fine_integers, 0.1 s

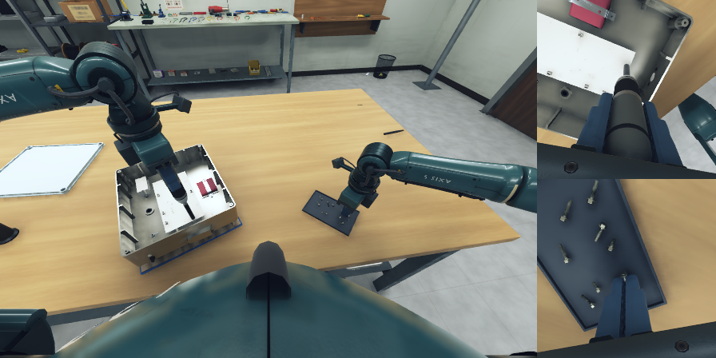R 424 -234 15, 0 0 -100, 70 -71 0, 2. L 381 208 208, 1 -1 -100, -76 -64 0, 29. Base. Head 0 48. Camera 108 0 512, 67 0 -74, 0 -100 0
42441,-23379,1501,-29022,-11966,-23,160,38054,20758,20753,28456,-13220,143,2942,0,0,0,4,8386

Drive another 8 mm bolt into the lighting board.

42407,-23388,1303,-29011,-11952,-3,0,38054,20743,20673,28442,-13215,121,1563,-7,13,0,8,8385
